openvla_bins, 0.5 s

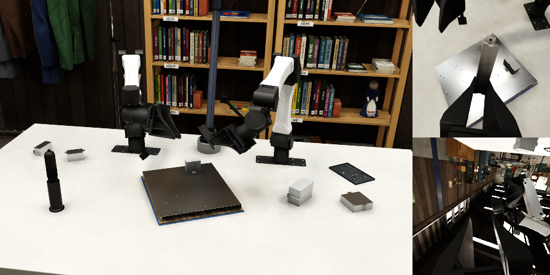R -100 -3 1413, 90 18 -39, 41 -4 91, 36. L 24 9 1483, -76 57 31, 34 -7 94, 19. Camera 791, 2 -92 -40

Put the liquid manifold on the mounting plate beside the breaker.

67 151 104 170 180 151 148 144 143 167 130 179 84 32
